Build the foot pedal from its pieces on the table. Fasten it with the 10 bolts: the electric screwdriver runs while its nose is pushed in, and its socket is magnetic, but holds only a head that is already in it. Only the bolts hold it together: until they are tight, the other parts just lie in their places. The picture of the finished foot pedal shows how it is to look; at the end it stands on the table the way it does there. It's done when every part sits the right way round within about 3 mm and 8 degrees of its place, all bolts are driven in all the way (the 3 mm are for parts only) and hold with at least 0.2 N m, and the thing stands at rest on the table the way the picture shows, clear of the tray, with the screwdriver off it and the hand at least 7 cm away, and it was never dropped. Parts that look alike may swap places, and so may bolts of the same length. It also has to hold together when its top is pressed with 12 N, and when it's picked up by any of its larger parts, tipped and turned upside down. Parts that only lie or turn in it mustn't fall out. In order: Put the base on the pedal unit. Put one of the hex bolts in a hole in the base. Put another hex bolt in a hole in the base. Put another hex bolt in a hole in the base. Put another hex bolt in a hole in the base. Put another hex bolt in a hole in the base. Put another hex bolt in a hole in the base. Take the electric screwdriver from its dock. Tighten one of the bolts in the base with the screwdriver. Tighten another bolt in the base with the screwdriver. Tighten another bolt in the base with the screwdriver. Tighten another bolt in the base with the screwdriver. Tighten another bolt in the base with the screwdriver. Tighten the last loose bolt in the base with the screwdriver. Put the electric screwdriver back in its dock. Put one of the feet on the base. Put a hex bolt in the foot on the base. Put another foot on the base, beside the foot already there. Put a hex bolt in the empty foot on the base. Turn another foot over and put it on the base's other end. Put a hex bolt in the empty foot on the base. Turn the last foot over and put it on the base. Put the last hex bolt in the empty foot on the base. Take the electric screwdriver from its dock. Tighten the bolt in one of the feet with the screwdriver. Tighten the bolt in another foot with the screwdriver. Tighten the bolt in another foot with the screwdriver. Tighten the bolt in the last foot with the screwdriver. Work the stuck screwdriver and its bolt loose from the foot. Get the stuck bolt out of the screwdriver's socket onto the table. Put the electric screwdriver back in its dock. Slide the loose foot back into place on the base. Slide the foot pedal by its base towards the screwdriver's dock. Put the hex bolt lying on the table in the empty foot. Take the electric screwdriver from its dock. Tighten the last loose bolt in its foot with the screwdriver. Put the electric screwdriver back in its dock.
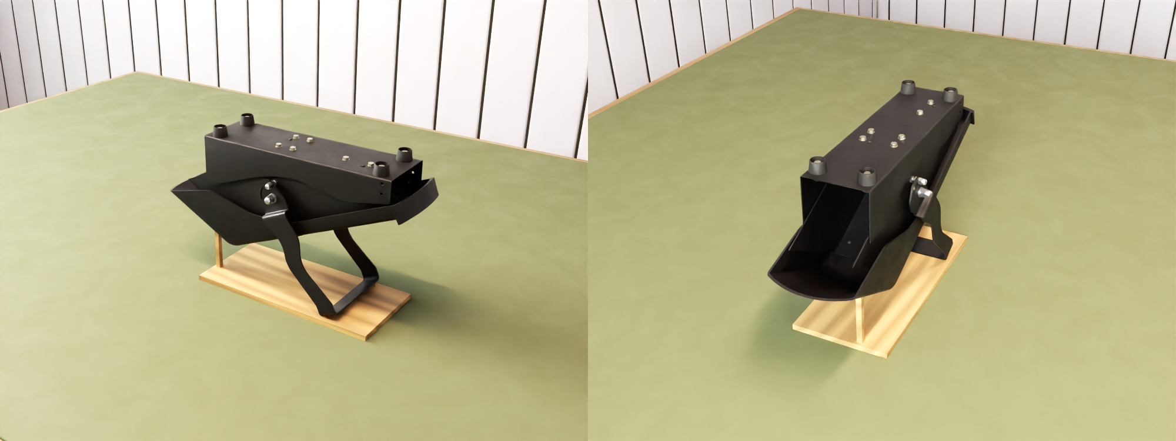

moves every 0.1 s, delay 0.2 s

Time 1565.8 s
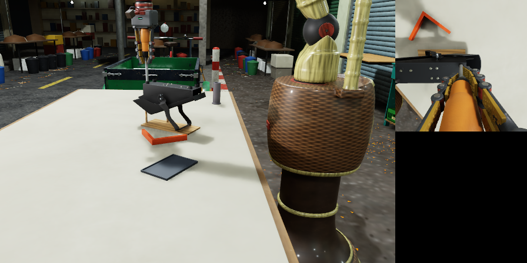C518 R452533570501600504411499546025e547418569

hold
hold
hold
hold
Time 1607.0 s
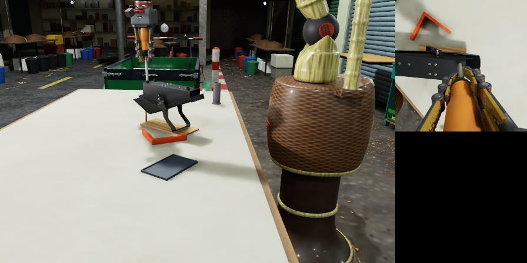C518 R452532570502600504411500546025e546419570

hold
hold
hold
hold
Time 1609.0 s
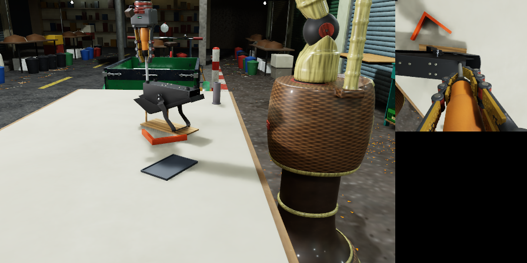C518 R452532570502600504411500546025e546419570

hold
hold
hold
hold
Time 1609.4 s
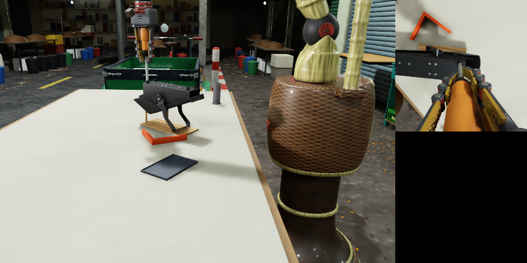C518 R452532570502600504411500546025e546419570

hold
hold
hold
hold
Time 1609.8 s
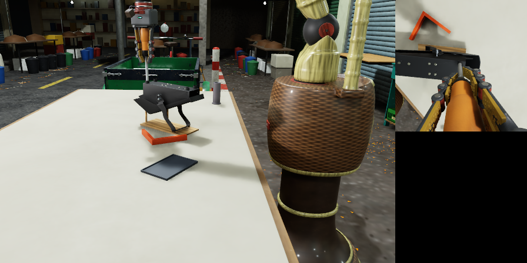C518 R452532570502600504411500546025e547418569

hold
hold
hold
hold
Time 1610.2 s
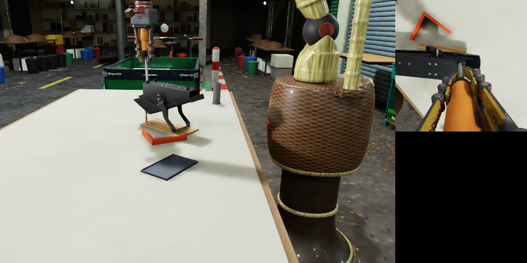C518 R452532570502600504411500546025e546419570

hold
hold
hold
hold
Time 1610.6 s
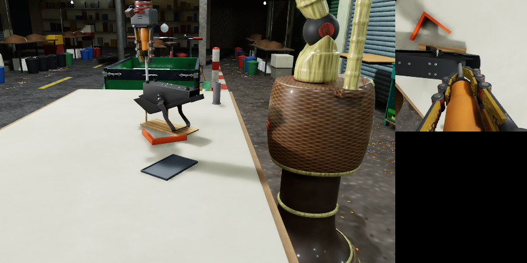C518 R452532570502600504411499546025e547418569

hold
hold
hold
hold
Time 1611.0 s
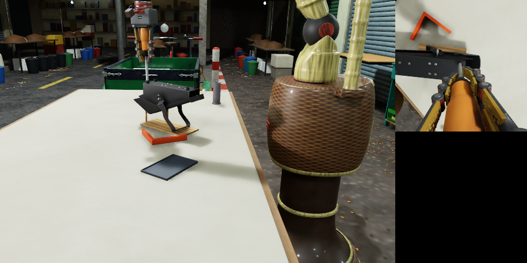C518 R452532570502600504411500546025e546419570

hold
hold
hold
hold
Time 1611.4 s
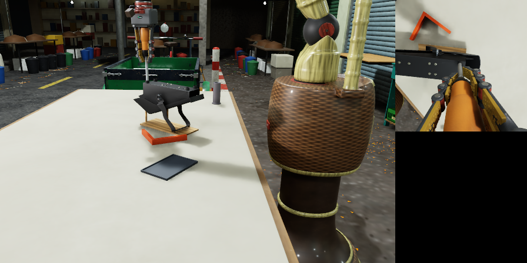C518 R452532570502600504411500546025e547418570

hold
hold
hold
hold
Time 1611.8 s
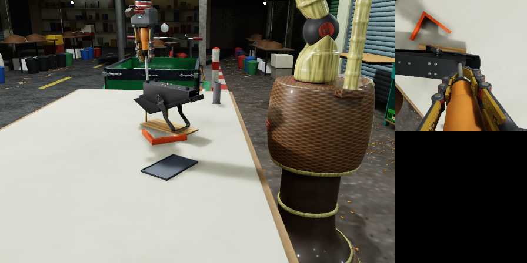C518 R452532570502600504411500546025e546419570

hold
hold
hold
hold
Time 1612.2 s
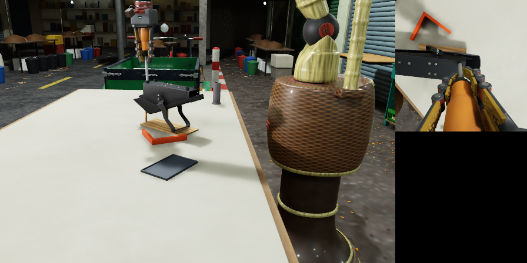C518 R452532570502600504411500546025e546419570

hold
hold
hold
hold
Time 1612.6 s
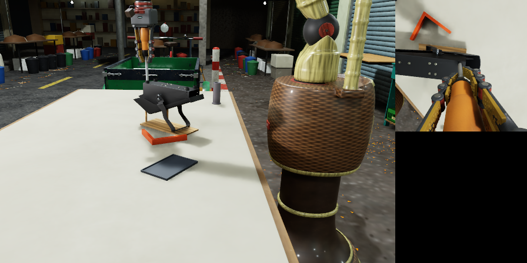C518 R452532570502600504411500546025e546419570

hold
hold
hold
hold
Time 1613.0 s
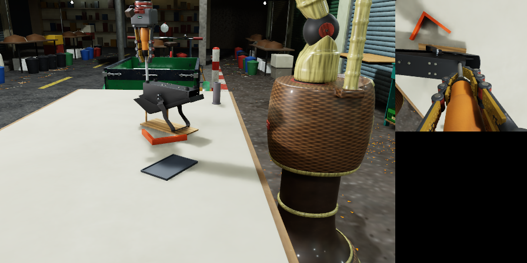C518 R452532570502600504411500546025e546419570

hold
hold
hold
hold
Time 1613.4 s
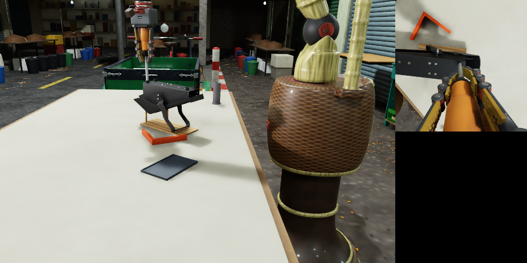C518 R452532570502600504411500546025e546419570

hold
hold
hold
hold
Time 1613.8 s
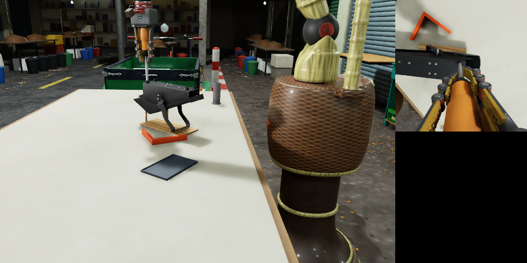C518 R452532570502600504411500546025e546419570

hold
hold
hold
hold
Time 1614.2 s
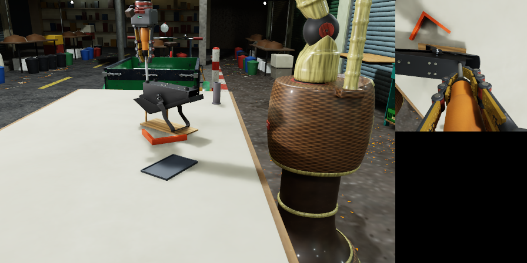C518 R452531570502600504411499546025e547418569

hold
hold
hold
hold
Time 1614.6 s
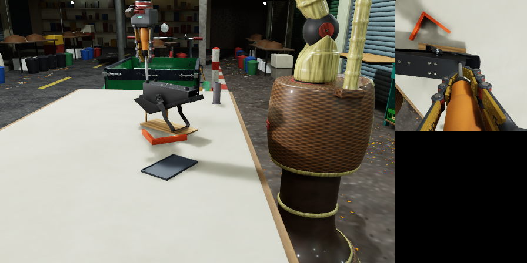C518 R452531570501600504411499546025e547418569

hold
hold
hold
hold
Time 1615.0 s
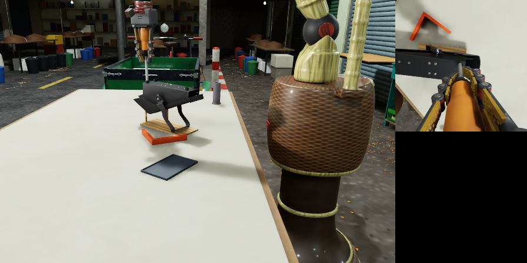C518 R452532570502600504411500546025e547418570

hold
hold
hold
hold
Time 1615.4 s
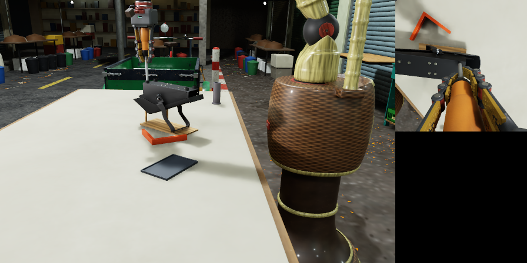C518 R452532571501600504411499546025e547418569

hold
hold
hold
hold
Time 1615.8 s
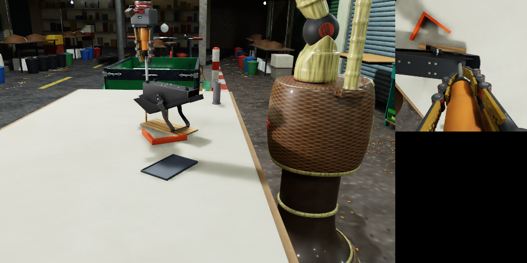C518 R452531570502600504411500546025e546419570

hold
hold
hold
hold
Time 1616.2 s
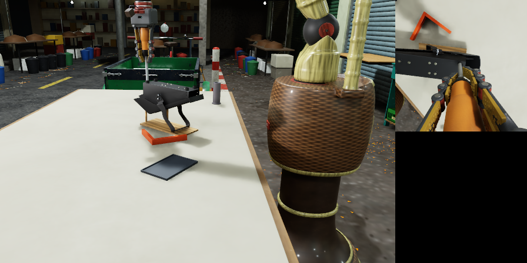C518 R452532570502600504411500546025e546419570

hold
hold
hold
hold
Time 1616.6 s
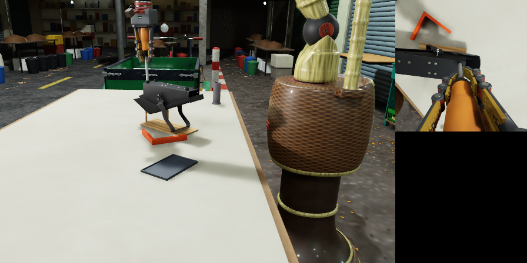C518 R452532570502600504411500546025e546419570

hold
hold
hold
hold
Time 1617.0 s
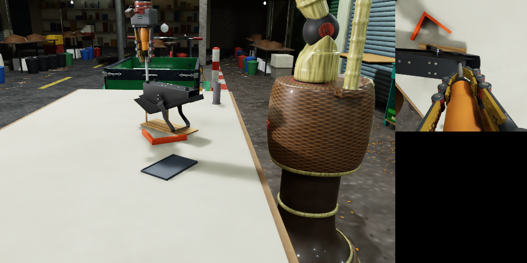C518 R452532570502600504411500546025e546419570

hold
hold
hold
hold
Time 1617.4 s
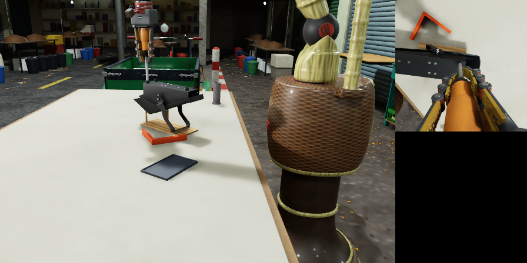C518 R452532570502600505411499546025e547418569

hold
hold
hold
hold
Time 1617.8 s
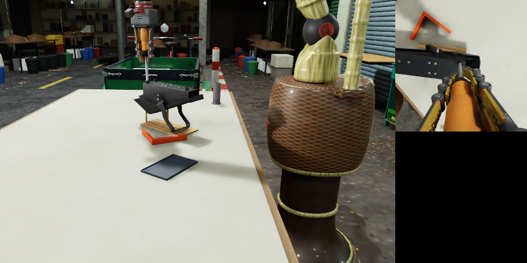C518 R452532570502600505411499546025e547418569

hold
hold
hold
hold
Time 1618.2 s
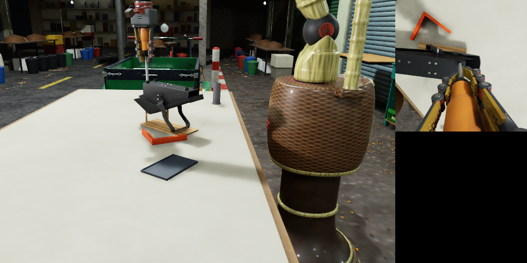C518 R452532570502600504411500546025e546419569

hold
hold
hold
hold
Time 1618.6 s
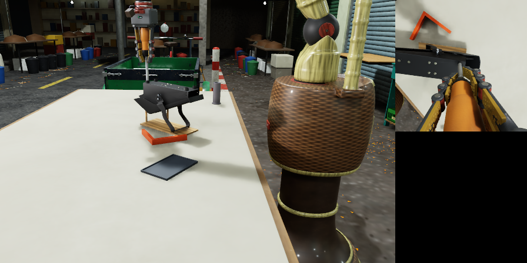C518 R452532570502600504411500546025e546418569

hold
hold
hold
hold
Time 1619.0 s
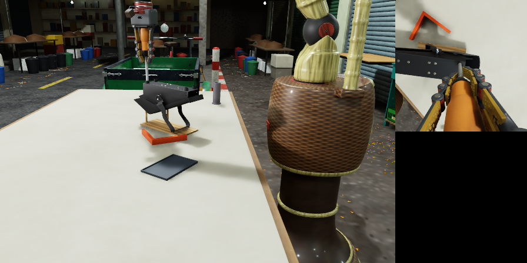C518 R452532570502600504411500546025e547418569

hold
hold
hold
hold
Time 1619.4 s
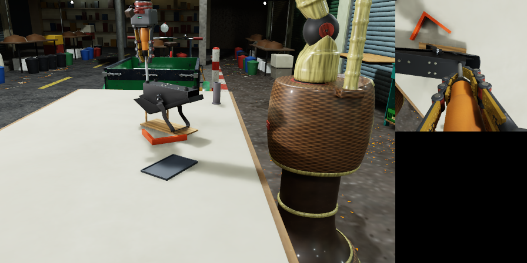C518 R452532570502600504411500546025e546419569

hold
hold
hold
hold
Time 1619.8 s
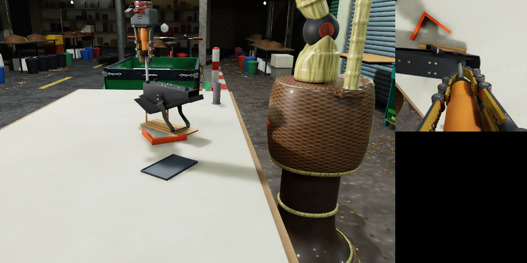C518 R452532570502600504411500546025e546418569

hold
hold
hold
hold
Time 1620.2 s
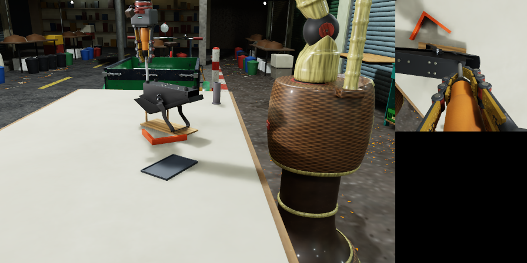C518 R452532570502600504411500546025e546418569

hold
hold
hold
hold
